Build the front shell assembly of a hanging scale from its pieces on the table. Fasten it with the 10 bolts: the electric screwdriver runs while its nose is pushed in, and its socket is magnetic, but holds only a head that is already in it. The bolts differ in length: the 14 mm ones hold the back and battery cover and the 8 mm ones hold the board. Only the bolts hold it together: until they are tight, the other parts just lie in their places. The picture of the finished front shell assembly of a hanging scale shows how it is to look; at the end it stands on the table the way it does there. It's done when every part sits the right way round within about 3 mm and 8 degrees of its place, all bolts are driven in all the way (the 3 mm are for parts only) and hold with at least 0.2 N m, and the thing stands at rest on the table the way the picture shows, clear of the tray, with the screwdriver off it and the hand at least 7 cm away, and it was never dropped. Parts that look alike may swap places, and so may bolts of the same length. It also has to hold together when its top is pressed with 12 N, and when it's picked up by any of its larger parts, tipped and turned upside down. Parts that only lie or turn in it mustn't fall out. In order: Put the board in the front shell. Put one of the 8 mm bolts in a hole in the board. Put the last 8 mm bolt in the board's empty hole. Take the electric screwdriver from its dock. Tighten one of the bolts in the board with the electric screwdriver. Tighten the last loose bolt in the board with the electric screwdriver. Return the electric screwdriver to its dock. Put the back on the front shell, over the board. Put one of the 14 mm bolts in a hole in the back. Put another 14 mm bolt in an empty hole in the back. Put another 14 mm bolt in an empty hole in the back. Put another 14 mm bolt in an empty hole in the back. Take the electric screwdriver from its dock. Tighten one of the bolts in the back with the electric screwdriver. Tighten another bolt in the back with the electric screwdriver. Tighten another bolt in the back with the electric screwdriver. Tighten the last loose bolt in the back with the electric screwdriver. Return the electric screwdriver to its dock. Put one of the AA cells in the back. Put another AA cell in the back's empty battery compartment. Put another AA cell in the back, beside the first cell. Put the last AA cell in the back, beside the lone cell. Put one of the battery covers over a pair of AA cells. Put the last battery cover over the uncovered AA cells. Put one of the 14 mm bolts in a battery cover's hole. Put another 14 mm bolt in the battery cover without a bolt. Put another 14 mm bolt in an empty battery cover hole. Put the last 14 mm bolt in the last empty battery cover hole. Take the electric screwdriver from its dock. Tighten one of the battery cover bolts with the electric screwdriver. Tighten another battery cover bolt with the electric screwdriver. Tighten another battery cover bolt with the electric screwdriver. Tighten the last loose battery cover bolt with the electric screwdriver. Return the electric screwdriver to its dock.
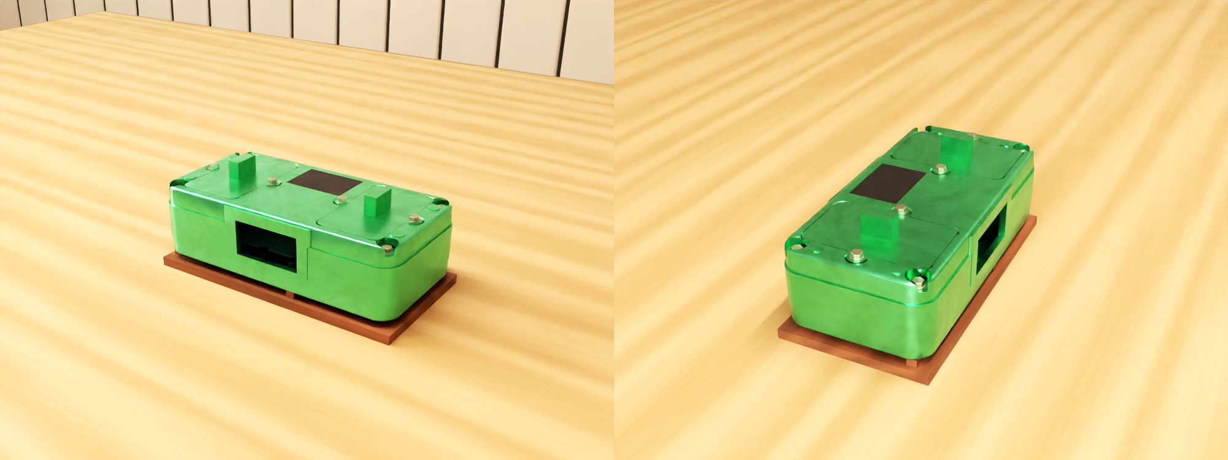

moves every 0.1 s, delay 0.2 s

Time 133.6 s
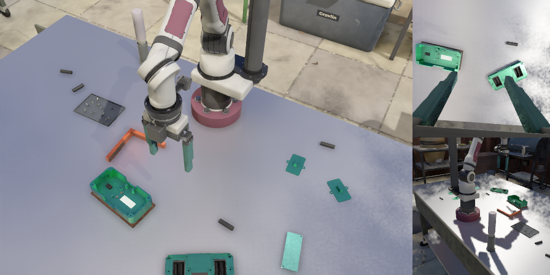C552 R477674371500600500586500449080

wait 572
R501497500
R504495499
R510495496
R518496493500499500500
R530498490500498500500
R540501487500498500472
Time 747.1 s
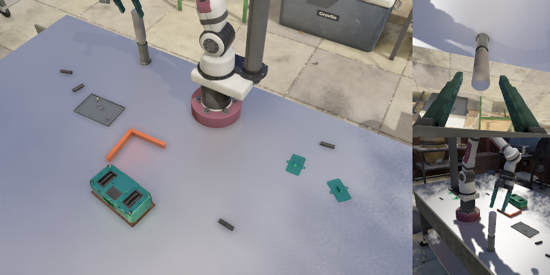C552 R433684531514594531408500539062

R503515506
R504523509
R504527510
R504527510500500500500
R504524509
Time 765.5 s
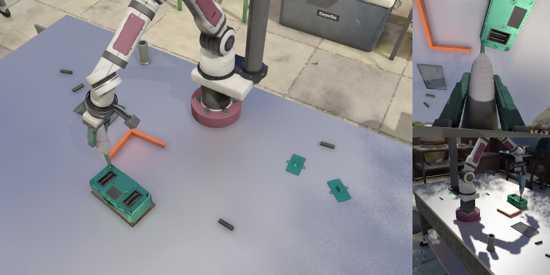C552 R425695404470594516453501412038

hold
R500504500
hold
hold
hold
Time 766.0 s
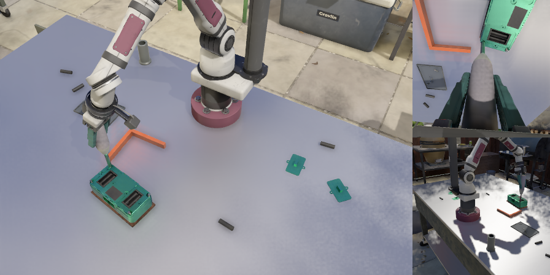C552 R425696404470594517453501412038

hold
hold
R500504500
hold
hold
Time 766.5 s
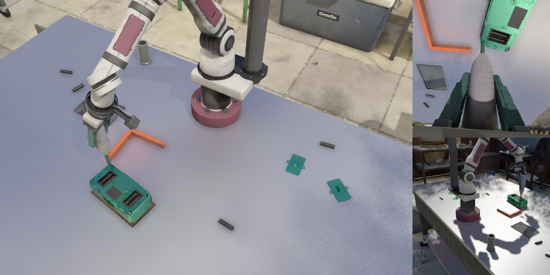C552 R425696404470594517453501412038

hold
hold
hold
hold
R500504500
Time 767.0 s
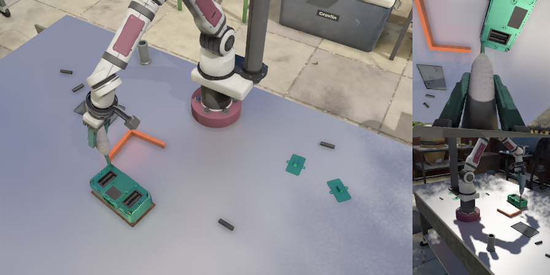C552 R425696404470594517453501412038

hold
hold
R500504500
hold
hold
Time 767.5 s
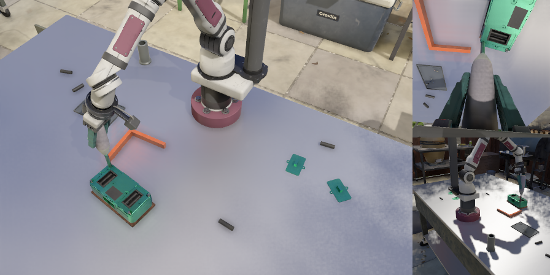C552 R425696404470594517453501412038

hold
hold
hold
R500504500
hold
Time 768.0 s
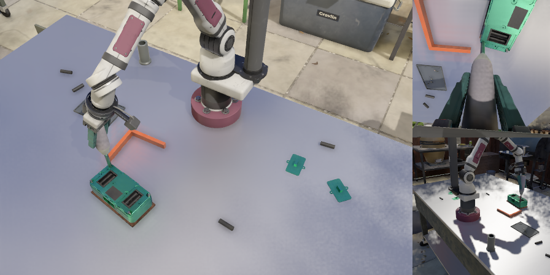C552 R425696404470594517453501412038

hold
hold
hold
R500504500
hold
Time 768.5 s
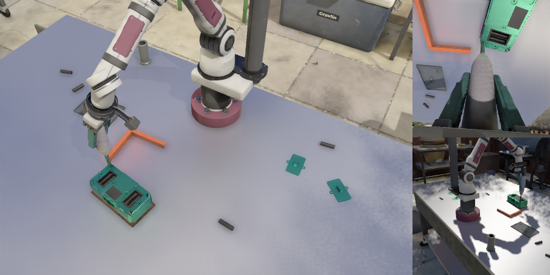C552 R425697404470594517453501412038

hold
R500504500
hold
hold
hold
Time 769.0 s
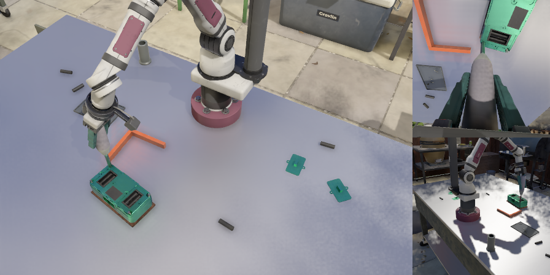C552 R425697404470594517453501412038

hold
hold
hold
hold
hold
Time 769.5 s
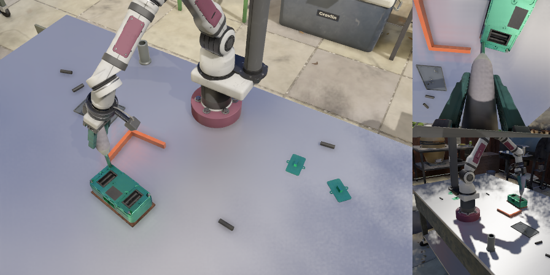C552 R425697404470594517453501412038

hold
R500504500499500500500
hold
hold
hold
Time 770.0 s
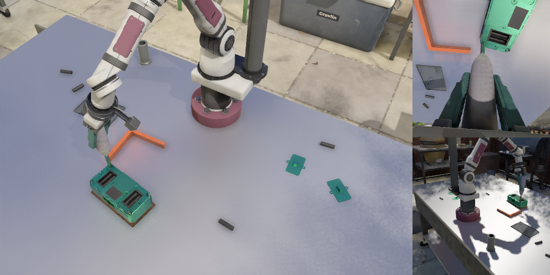C552 R425697404470594516453500412037

hold
hold
hold
hold
hold
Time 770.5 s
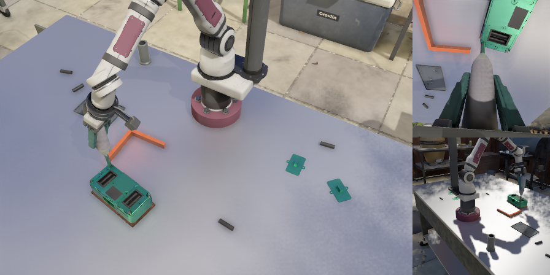C552 R425697404470594516453500412037

hold
hold
hold
hold
R500502500
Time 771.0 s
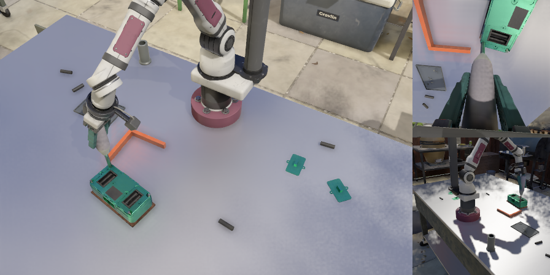C552 R425697404470594516453500412037

R500500500
R500498500
R500497500
R501498499
R502499498500500500500
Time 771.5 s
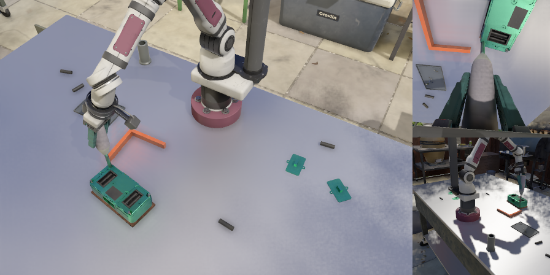C552 R425696405470594516453500412037

R503499496501500502500
R505498495502500503500
R507499494503500504500
R509499493503500504500
R509499493504500505500
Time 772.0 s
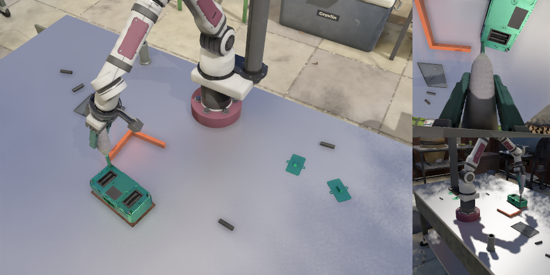C552 R427696403466592520453502412037

R509500492504500506500
R509500492504500506500
R508500493504500506500
R507500494503499505500
R505500495503499504500
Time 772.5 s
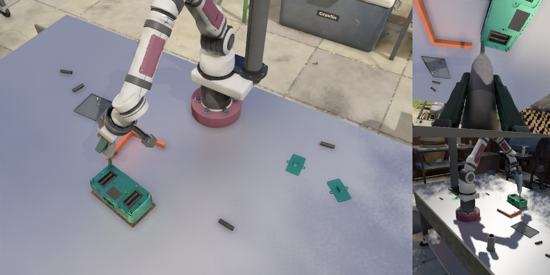C552 R431696400454583530452505412038

R503500497502500503500
R501499499501500502500
hold
R499498500
R497497502499500499500
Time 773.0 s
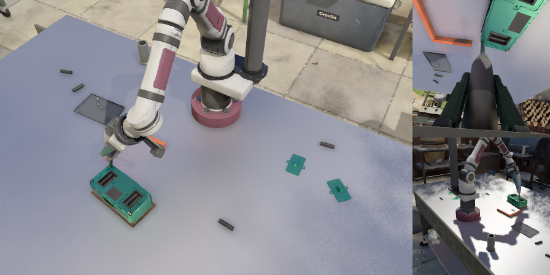C552 R433696398448579534452506412037

R496497503498500498500
R495496504498500498500
R494496505498500497500
R493496506497500496500
R493497506496500495500
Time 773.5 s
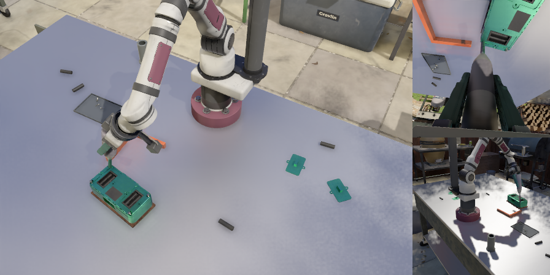C552 R431695399452583530453505412037

R493497506495500495500
R493496506495500495500
R494496505496500496500
R495496503496500496500
R497496502497500496500
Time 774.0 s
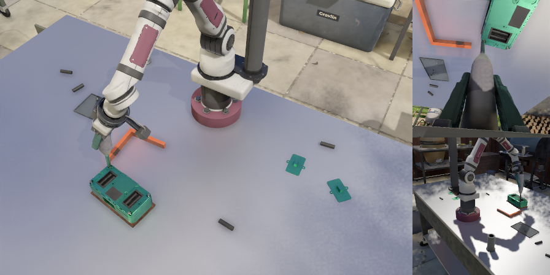C552 R427694403462590522453502412037

R498496502497500496500
R499497501
R500498500
hold
hold
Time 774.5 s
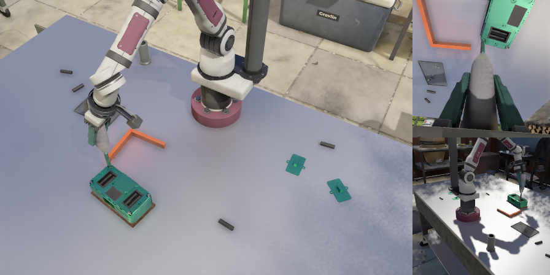C552 R426693404467593518453501411037

hold
hold
hold
hold
hold
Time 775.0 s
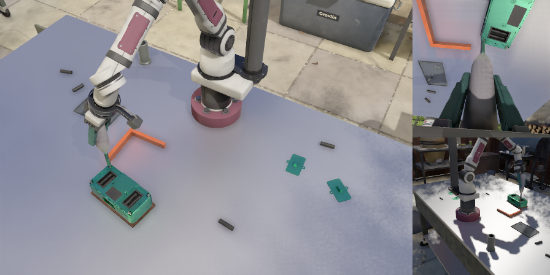C552 R426693404467593518453501411037

hold
hold
hold
hold
hold
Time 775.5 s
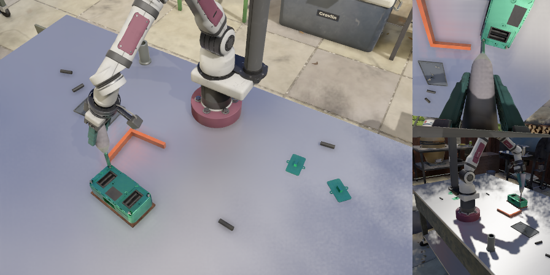C552 R426693404467593518453501412037

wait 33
R500496500
R500493500
R499489498500500499500
R496487496
R488489489499500499500
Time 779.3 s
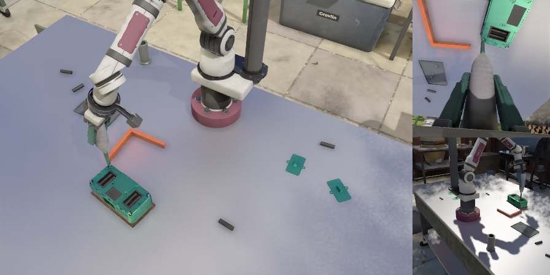C552 R426691404467593518453501411037

R481493481499499499500
R478495478499499499500
R479498480498499500500
R484502484498499500500
R489505489
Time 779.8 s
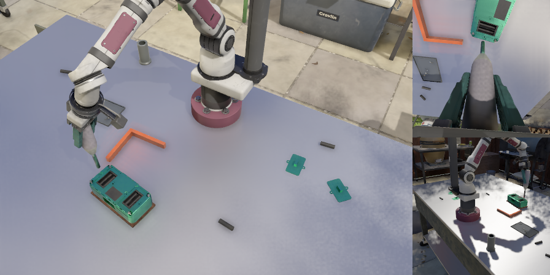C552 R418687395470594517454501411037

R494507493499499500500
R498507497
R500504500
hold
R500499500
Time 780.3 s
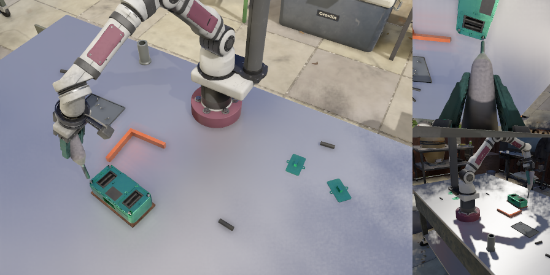C552 R413691391470594515455500411037

hold
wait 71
R501501500
R501503500
R502505500
R502504500
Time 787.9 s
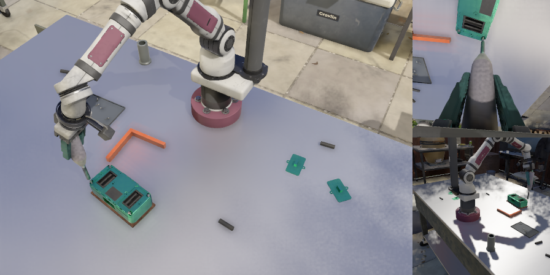C552 R414692391470594515455500411037

R501503500
R500502499
R500501499
R501501500
R501501500
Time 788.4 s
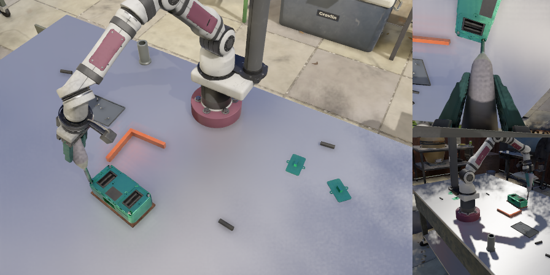C552 R414694391470594515455500411037

R501500499
R501501499
R501502499
R500502500
R500503500
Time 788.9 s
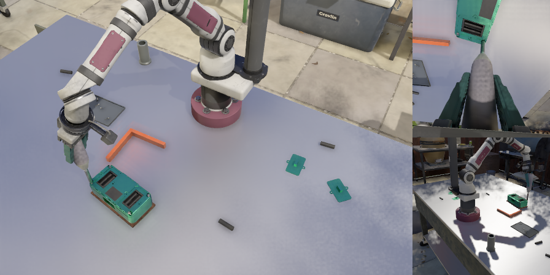C552 R414695391470594515455500411037

R500503500
R500503500
R500503500
R500503500
R500503500
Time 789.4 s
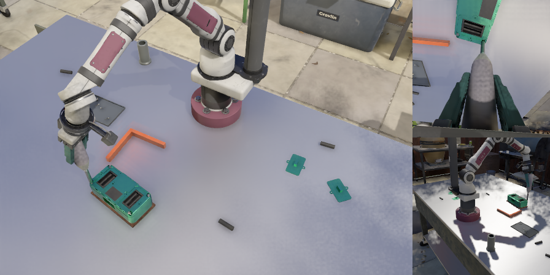C552 R414695391470594515455500411037

hold
R500503500
hold
R500504500
hold
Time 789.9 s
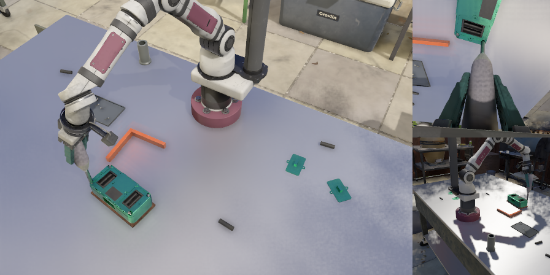C552 R414695391470594515455500411037

hold
R500504500
hold
R500504500
hold
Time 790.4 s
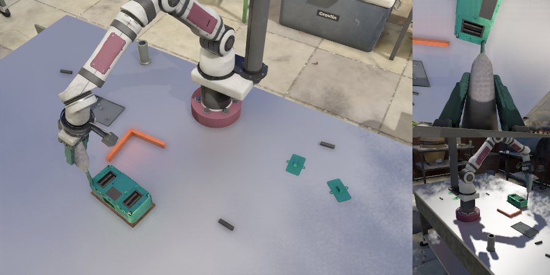C552 R414696391470594515455500411037

hold
R500504500
hold
hold
R500504500
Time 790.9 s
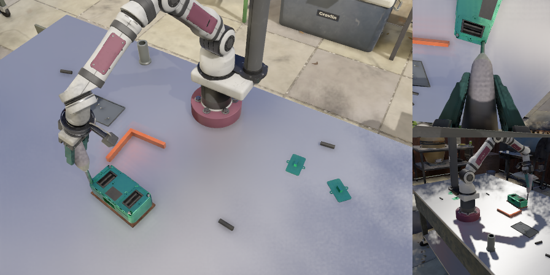C552 R414696391470594515455500411037

hold
hold
R500504500
hold
hold
